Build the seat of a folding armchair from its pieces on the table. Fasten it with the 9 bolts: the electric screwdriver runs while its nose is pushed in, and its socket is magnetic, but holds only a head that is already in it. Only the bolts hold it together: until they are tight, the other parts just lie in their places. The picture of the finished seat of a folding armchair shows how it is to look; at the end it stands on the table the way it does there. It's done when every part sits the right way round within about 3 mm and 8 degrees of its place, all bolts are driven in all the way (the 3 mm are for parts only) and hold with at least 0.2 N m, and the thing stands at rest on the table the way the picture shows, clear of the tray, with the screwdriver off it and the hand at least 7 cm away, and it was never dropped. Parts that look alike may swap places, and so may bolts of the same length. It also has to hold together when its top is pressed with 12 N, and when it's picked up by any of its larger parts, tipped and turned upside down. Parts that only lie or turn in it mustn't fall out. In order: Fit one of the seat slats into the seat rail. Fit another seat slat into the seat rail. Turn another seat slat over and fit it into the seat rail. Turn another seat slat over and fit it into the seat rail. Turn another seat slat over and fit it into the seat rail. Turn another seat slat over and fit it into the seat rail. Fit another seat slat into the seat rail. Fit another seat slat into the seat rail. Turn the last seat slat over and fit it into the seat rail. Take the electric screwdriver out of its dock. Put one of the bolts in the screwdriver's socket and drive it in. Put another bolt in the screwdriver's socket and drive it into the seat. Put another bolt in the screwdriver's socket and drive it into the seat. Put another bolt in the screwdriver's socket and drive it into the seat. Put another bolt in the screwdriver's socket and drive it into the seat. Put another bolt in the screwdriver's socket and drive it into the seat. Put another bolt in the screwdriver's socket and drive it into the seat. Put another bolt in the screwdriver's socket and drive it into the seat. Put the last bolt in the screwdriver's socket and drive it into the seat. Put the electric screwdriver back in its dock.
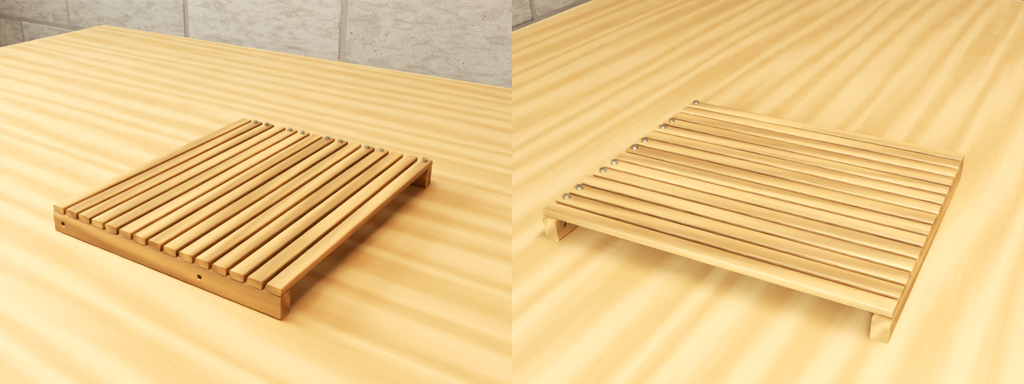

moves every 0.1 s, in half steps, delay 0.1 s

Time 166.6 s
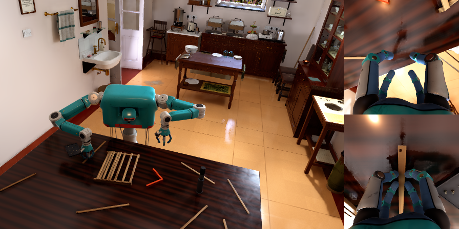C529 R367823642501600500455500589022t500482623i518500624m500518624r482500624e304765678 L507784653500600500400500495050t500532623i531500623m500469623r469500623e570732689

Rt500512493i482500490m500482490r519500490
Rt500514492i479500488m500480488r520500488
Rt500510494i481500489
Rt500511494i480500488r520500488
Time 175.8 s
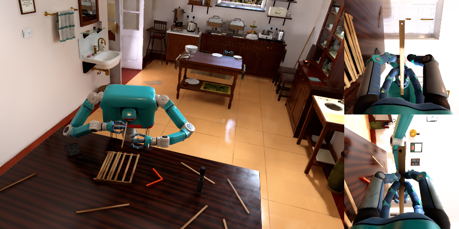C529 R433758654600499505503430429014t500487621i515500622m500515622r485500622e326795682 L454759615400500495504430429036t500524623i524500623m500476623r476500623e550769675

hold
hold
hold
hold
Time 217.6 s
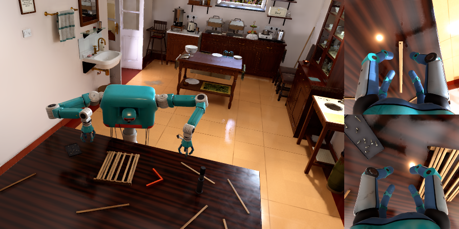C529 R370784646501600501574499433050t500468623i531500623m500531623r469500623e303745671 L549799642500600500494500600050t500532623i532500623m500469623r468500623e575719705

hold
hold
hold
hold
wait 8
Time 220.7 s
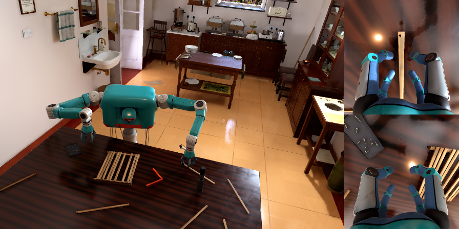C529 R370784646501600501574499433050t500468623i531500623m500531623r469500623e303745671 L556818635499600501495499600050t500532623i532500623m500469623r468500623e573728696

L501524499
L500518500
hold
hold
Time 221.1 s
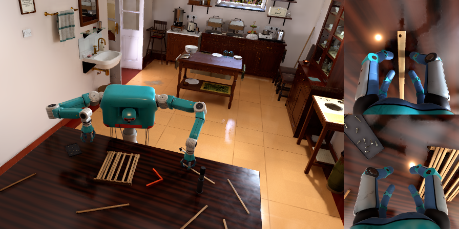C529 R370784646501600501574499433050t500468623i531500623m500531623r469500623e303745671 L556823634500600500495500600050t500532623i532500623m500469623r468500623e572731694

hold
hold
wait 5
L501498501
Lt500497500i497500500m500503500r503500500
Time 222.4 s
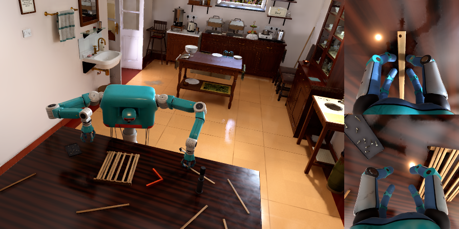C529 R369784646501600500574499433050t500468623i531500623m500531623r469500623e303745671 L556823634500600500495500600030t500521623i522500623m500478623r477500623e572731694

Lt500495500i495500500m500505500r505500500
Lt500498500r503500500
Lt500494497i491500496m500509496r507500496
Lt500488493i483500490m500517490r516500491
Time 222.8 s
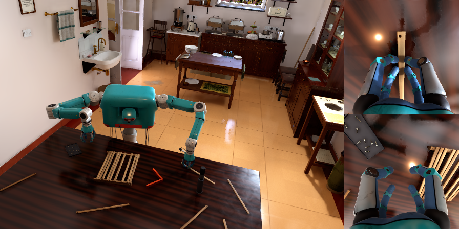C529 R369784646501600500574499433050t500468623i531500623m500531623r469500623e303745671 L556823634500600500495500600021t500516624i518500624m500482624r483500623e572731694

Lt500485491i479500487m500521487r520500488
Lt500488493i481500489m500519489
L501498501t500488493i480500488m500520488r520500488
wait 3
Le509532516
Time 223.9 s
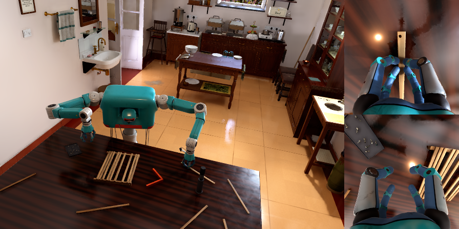C529 R370784645501600500574499433050t500468623i531500623m500531623r469500623e303745671 L556823634500600500495500600015t500513621i515500622m500485622r485500622e574735696

hold
hold
hold
hold
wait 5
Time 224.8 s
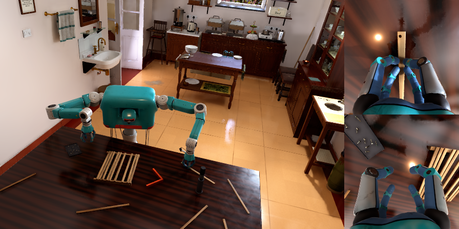C529 R369784646501600500574499433050t500468623i531500623m500531623r469500623e303745671 L556823634500600500495500600015t500513621i515500622m500485622r485500622e574735696

hold
R503496500500496500500t500505500i496500500m500496500r505500500 L499490501
R504494499500486494500 L500474500
R507490493499474484500t500505500i496500500m500496500r505500500 L500458500
R510486488498464477500t500503500i496500500m500496500r504500500 L496452501
R516484482495456472500t500505498i494500498m500494498r507500498 L489452503500500503500
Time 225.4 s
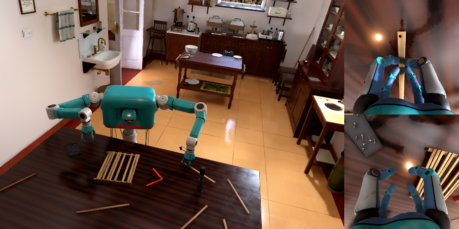C529 R371783645507600501580495441042t500473623i528500623m500528623r473500623e302746672 L556819634500600500495500600015t500513621i515500622m500485622r485500622e574733697

R519482479492452469500t500511496i486500495m500485495r515500494 L477452502500500508500
R518482481490452469500t500514494i481500492m500481492r519500491 L460450507500502517500
R518482481485452467500t500496502i503500502m500503502r495500502 L437444512499504525500
R518482481483452467500 L425442516498504530500
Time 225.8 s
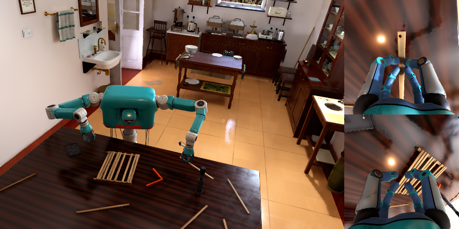C529 R375780640528596502592473472017t500484619i515500619m500515619r487500618e300748675 L551809635493600500495500600015t500513621i515500622m500485622r485500622e575730700

R518482481481452468500 L422444516498504532500
R518482481478454468500t500497501 L423444515498502532500
R520482481474456467500 L420444512498502532500
R519482482471458467500 L418444512498504532500
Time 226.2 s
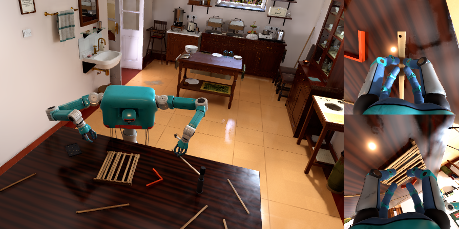C529 R379777636548588503588452505034t500476623i523500623m500523623r477500623e299754677 L536799638473596499498501600015t500513621i515500622m500485622r485500622e576726704

R518484481470458468500i501500500 L418446512496504534500e500490503
R519484479468460467500 L418446512496502534500
R520482481466464466500 L418446512496502534500
R519484482463466466500 L418448515498504532500
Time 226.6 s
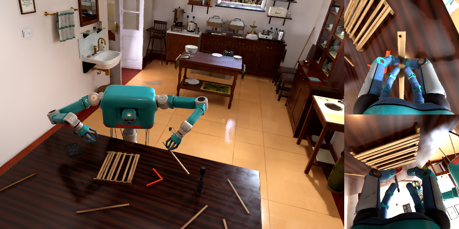C529 R384773631570572504563437546035t500475623i524500623m500524623r476500623e301762679 L515786640448585497500503600015t500513621i515500622m500485622r485500622e576724705

R516482479460468466500 L418446515495504532500
R516482479458470468500 L418446515495502532500
R518484481458472468500 L419446513496502534500e496502490
R519484479457476466500 L419448513496502534500
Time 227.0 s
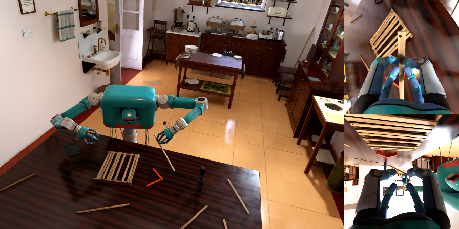C529 R388769627585553504532443575035t500475623i525500623m500524623r476500623e306772678 L496774643429570496501506600015t500513621i515500622m500485622r485500622e576725704

R519484479454478466500 L419448513495502532500
R518482481451482466500 L419448513495502532500
R519482482451484466500 L419446513495502532500
R520484481453488468500 L418444512495502532500e490540466
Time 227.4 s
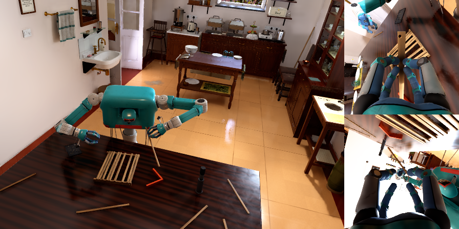C529 R392766622595532504507467594035t500475623i525500623m500524623r475500623e314783677 L478763645414551495501510600015t500513621i515500622m500485622r485500622e574727700

R523486481453490468500e547540494 L418446512495502532500e486558459
R529486484457492469500 L418446515496502534500
R539484488463496475500 L419444513496500534500e473556451
R551492493471498481500 L419452513495500532500
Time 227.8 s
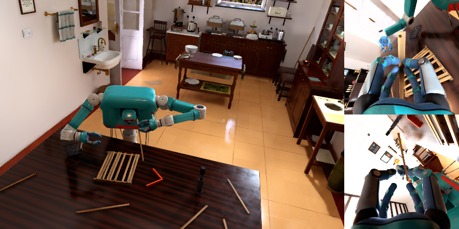C529 R397762617599509505495501600035t500475623i525500623m500524623r475500623e324791676 L460751648404528495499513599015t500513621i515500622m500485622r485500622e571737691

R564492495482500487500 L422450513493500531500
R571494499490500493500 L430456514495500527500
R573494505 L447466511497500520500
R568498505 L469478508498500513500
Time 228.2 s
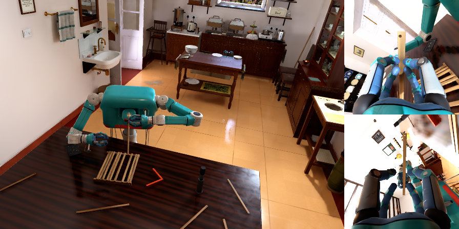C529 R410761616600499505495517598035t500475623i525500623m500524623r475500623e335796674 L443741650400506495496516599014t500513621i515500622m500485622r485500622e563746679

R551498504
R531496504
R514496503
hold
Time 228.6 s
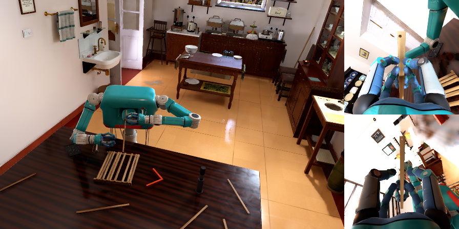C529 R422762617600499505495517598035t500475623i525500623m500524623r475500623e341796672 L439738651400500495495517598014t500513621i515500622m500485622r485500622e560747676

hold
hold
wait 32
R501496501
R514496503
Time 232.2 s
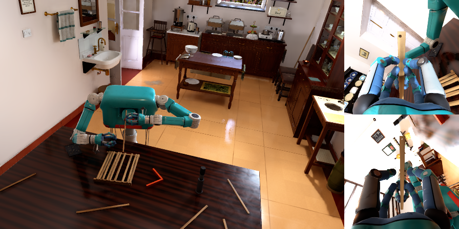C529 R422762617600499505495517598035t500475623i525500623m500524623r475500623e341797671 L439739651400500495495517598014t500513621i515500622m500485622r485500622e560747676

R532498505
R544498505499498499500
R548500504
R542500504
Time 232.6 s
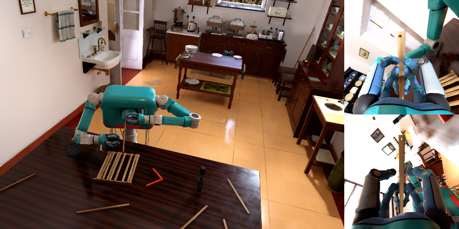C529 R429762617600498506494518598035t500475623i525500623m500524623r475500623e345797671 L439739651400500495495517598014t500513621i515500622m500485622r485500622e560747676

R532498505
R525496504
R521496502499500499500
R513498502e503500497
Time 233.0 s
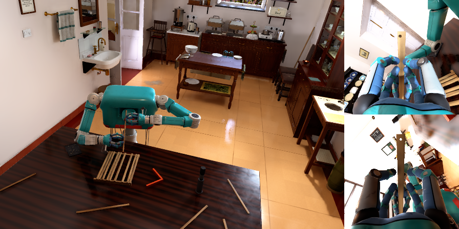C529 R436762618600498506494518598035t500475623i525500623m500524623r475500623e349797669 L439739651400501495495517598014t500513621i515500622m500485622r485500622e560747676

hold
R500496503
Rt500504500i497500500m500496500r504500500
Rt500511500i489500500m500490500r511500500 L500496503
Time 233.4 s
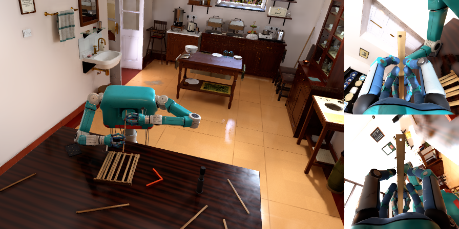C529 R437762618600498506494518598035t500476623i525500623m500524623r476500623e350797669 L439739651400501495495517598014t500513621i515500622m500485622r485500622e560747676

Rt500503499i496500499m500496499r504500499
Rt500503498i496500498m500496498r504500498
Rt500504498i496500498m500495498r505500498
hold
Rt500503500
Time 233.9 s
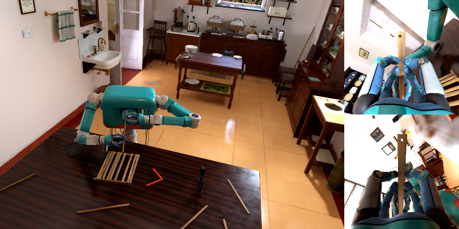C529 R438762618600498506494518598021t500483622i517500622m500517622r482500622e350797669 L439739651400500495495516599014t500513621i515500622m500485622r485500622e560747676

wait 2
Rt500503499
hold
Ri496500499r505500498 Lt500487493i479500487m500521487r521500487
Rt500508497i489500496m500489496r512500495 Lt500487492i478500486m500522486r522500486
Rt500514493i481500490m500481490r520500489
Rt500517490i477500486m500477486r525500485 Lt500491494i482500489m500517489r517500489
Lt500502499i496500497m500503497r503500497
Rr523500486 Lt500514502i510500501m500489501r489500501
Lt500517502i514500501m500485501r486500501
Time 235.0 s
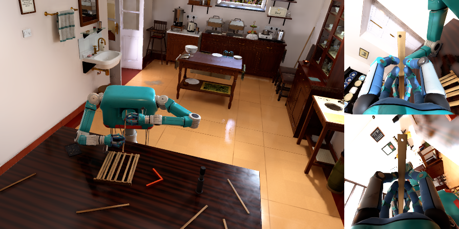C529 R438762618600498506495518598016t500485622i515500621m500514622r485500622e350797669 L439739651400500495495516599016t500514621i515500622m500485621r484500622e560747676

Lt500514502i515500502r485500502
Lt500506501i508500501r492500501
Lt500501500r497500500
Lm500499500
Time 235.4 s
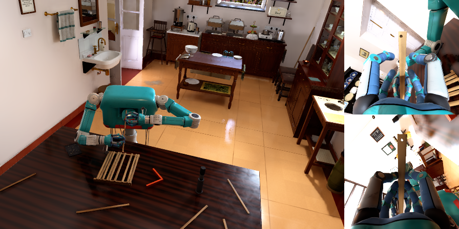C529 R438762618600498506494518598016t500485622i515500621m500514622r485500622e350797669 L439738651400500495495517598046t500530623i529500623m500471623r470500623e560747676

hold
Rm500478486
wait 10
L506496503
L524496502
L547498503
L569498503499500499500e537540559
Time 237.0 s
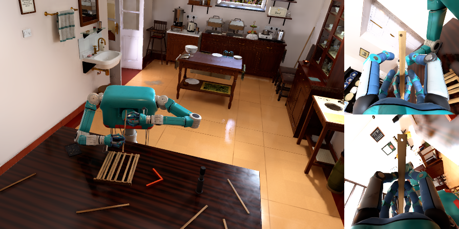C529 R437762618600498506494518598016t500485622i515500621m500514622r485500622e350797669 L443738651400501495495517598046t500529623i529500623m500470623r471500623e562748678

R496496501 L580504507500500492500t500503500i503500500m500498500r498500500
R482496501 L576518505501500477500
R470500498498500507500 L566530503502502465500i502500500
R472508491494500520500 L557538502503500456500
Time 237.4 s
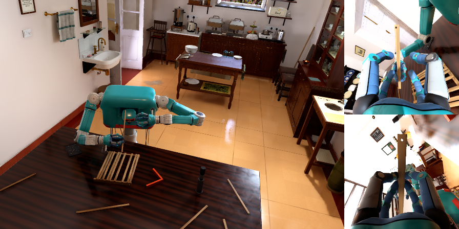C529 R435763618600498506494518598016t500485622i515500621m500514622r485500622e349797669 L459742652401512495497517598050t500532623i531500623m500469623r469500623e571751691

R482518487488500534500 L554540502501500452500
R488524487485498542500i479501487 L551542504501500449500
R490524487485496545500i479501487 L551542504503500448500
R493526484485496545500i479501487 L551542504503500448500
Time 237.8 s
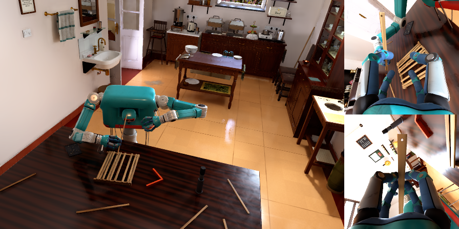C529 R431768615597524506488525596016t500485622i515500621m500514622r485500622e343790665 L471753652412547496503515599050t500532623i532500623m500468623r469500623e575737698

R496526484485496545500i479501487 L554544502501500449500
R495526486486494546500i479501487 L551544501503500451500
R493526484486494546500i479501487 L551544501503500451500
R493526484487492545500i479501487 L548544501501500449500
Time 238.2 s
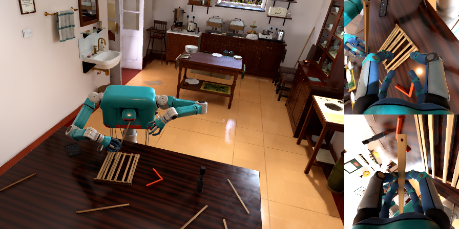C529 R430775611583556505475529592016t500485622i515500621m500514622r485500622e341778657 L483764652435576497508511599050t500532623i532500623m500468623r469500623e574729699

R493526484487490545500i479501487r522501486 L548546501501500449500
R496526484487490545500i479501487r522501486 L548548501503500448500
R496526484489490544500i479501487 L548548501503500451500
R495526486490490545500i479501488r522501487 L547544500501500452500
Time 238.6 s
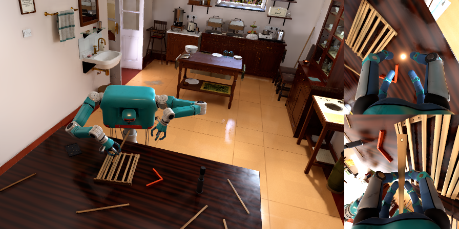C529 R428783608559580504459526587016t500485622i515500621m500514622r485500622e345767650 L494775652468595499511505599050t500532623i532500623m500468623r469500623e572728694

R496528487492488546500i479501488r522501487 L542538501501500455500
R499528487492488546500i479501488r522501487 L531528501501500466500
R499526487493488545500i479501487r522501487 L520516501501500477500e488498481
R497526489493488542500i479501487r522501487 L510506502
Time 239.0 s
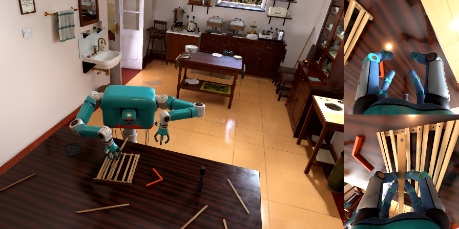C529 R427790604528596502444515581016t500485622i515500621m500514622r485500622e354758645 L503783652497600500512501599050t500532623i532500623m500468623r469500623e569729688

R497524489495490538500i479501487r522501487
R497518491496492528500i479501487r522501487
R499510496498494518500i479501487r522501487
R499502499i479501487r522501487
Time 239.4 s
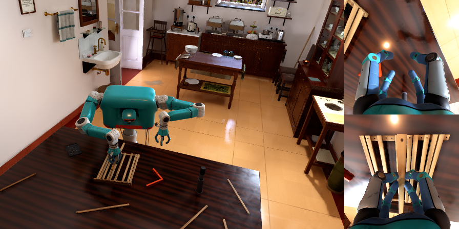C529 R426796602504600500436502577016t500485622i515500621m500514621r485500622e365753643 L504784652499600500512500599050t500532623i532500623m500468623r469500623e568729687

R500498500500500503500i479501487r522501487
Ri479501487r522501487
Ri479501487r522501487
Ri479501487r522501487
Ri479501487r522501487
Ri479501487r522501487
Ri479501488r522501487
Ri479501488r522501487
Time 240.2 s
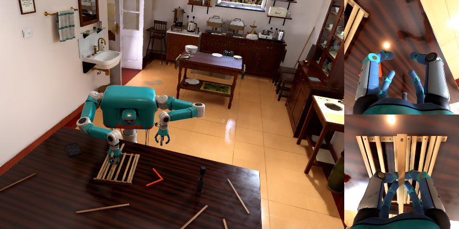C529 R426797601501600500435501576016t500485622i515500621m500514621r485500622e367752643 L504784652499600500512500599050t500532623i532500623m500468623r469500623e568729687

Ri479501487r522501487
Ri479501487r522501487
Ri479501487r522501487
Ri479501487r522501487
Ri479501487r522501487
Ri479501487r522501487
Ri479501487r522501487
Ri479501487r522501487
Ri479501487r522501487
Ri479501487r522501487
Ri479501487r522501487
Ri479501487r522501487
Ri479501487r522501487
Ri479501487r522501487
Ri479501487r522501487
Ri479501487r522501487
Ri479501487r522501487
Ri479501487r522501487
Ri479501487r522501487
Ri479501487r522502487
Ri479502487r522502487
Ri479502487r522502487
Ri479502487r522502487
Ri479502487r522502487
Ri479502487r522502487
Ri479502487r522502487
Ri479502487r522502487
Ri479502487r522502487
Ri479502487r522502487
Ri479502487r522502487
Ri479502487r521502487
Ri479502487r521502487
Ri479502487r521502487
Ri479502487r521502487
Ri479502487m500477485r521502487
Ri479502487r521502487
Ri479502487r521502487
Ri479502488r521502488
Ri479502488r521502488
Ri479502487r521502487
Ri479502487r521502487
R500498503t500514493i482502490m499480488r519502490
R500514503497498500500t500511495i486502493m499484491r515502493
R500534503496498501500t500508496i489502495m499487493r512502495
R499550501496500504500t500507496i491502496m499489494r510502495
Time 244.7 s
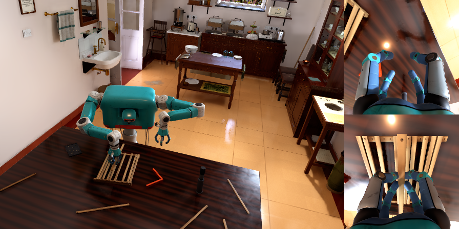C529 R426798601501600499435501576016t500485622i515500621m500514621r484500622e366753644 L504784652499600500512500599050t500532623i532500623m500468623r469500623e568729687

R499556501494500503500t500506497i493502497m499491496r508502497
R499546501t500505497i494502497m499492496r507502497
R499532501t500505498i495502498m499493497r506502498
R499524501t500504498i495502498m499493497r506502497
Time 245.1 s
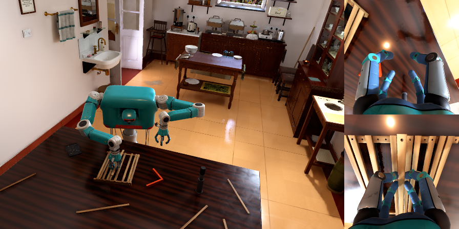C529 R425810601499600496435503576017t500484622i515500622m500515622r484500623e366759645 L504784652499600500512500599050t500532623i532500623m500468623r469500623e568729687

R499522501i495502498m499493497r505502497
R499512501i496502498m499494497r505502497
Ri496502498m499494497r505502498
Ri496502498m499494497r505502498
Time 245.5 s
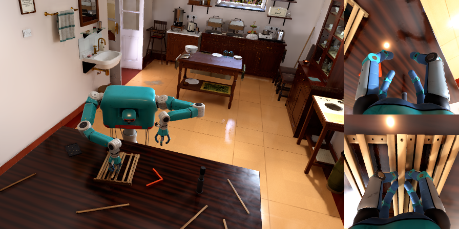C529 R425815601499600496435503576018t500484622i516500622m500515622r483500622e366762646 L504784652499600500512500599050t500532623i532500623m500468623r469500623e568729687

Rt500503498i496502498m499494497r505502498
Rt500503499i496502499r505502499
Ri496502499r505502499
Ri496502499m499494497r505502498
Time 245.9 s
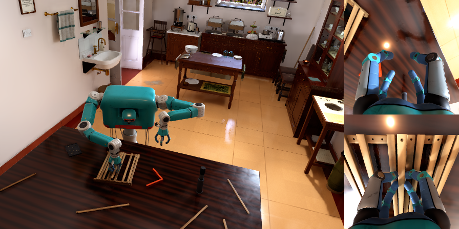C529 R425815601500600496435503576018t500484622i516500622m500515622r483500623e366762646 L504784652499600500512500599050t500532623i532500623m500468623r469500623e568729687

Ri496502499m499494498r505502498
Ri496502499m499494498r505502498
Ri496502499m499494498r505502498
Ri496502498m499494497r505502498
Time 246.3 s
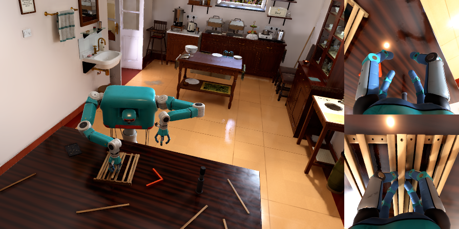C529 R425815601500600496435503576018t500484623i516500622m500515622r483500623e366762646 L504784652499600500512500599050t500532623i532500623m500468623r469500623e568729687

Ri496502498m499494497r505502498
Ri496502498m499494497r505502498
Ri496502498m499494497r505502498
Ri496502498m499494497r505502498
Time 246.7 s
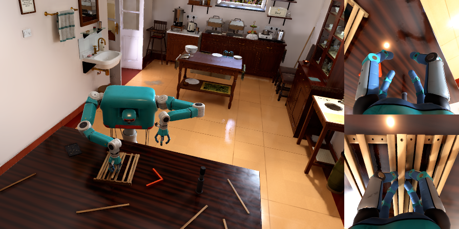C529 R425815601500600496435503576018t500484623i516500622m500515622r483500623e366762646 L504784652499600500512500599050t500532623i532500623m500468623r469500623e568729687

Ri496502499r505502498
Ri496502499r505502498
Ri496502499m499494498r505502498
Ri496502498m499494497r505502498
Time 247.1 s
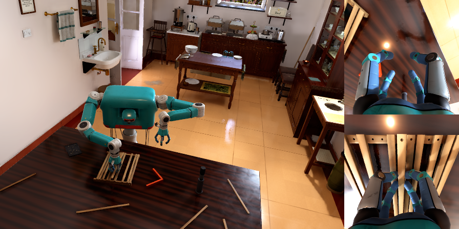C529 R425815601500600496435503576018t500484623i516500622m500515622r483500623e366762646 L504784652499600500512500599050t500532623i532500623m500468623r469500623e568729687

Ri496502498m499494497r505502498
Ri496502498m499494497r505502498
Ri496502499m499495498r505502498
Ri496502499m499495498r505502498
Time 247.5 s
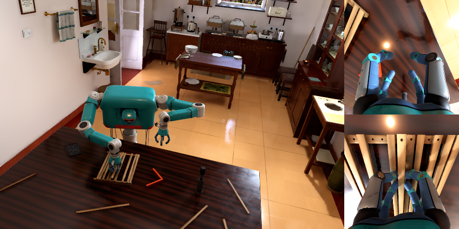C529 R425815601500600496435503576018t500484623i516500622m500515622r483500623e366762646 L504784652499600500512500599050t500532623i532500623m500468623r469500623e568729687

Ri496502498m499495497r505502497
Ri496502498m499494497r505502498
Ri496502498m499494497r505502498
Ri496502498m499495497r505502498
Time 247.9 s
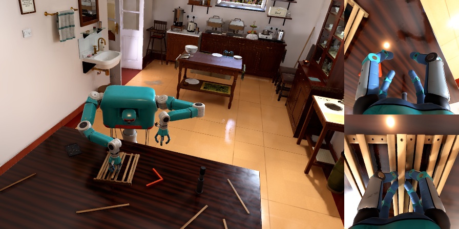C529 R425815601500600496435503576018t500484623i516500622m500515622r483500623e366762646 L504784652499600500512500599050t500532623i532500623m500468623r469500623e568729687

Ri496502499m499495498r505502498
Ri496502499m499495498r505502498
Ri496502498m499495498r505502498
Ri496502498m499494498r505502498
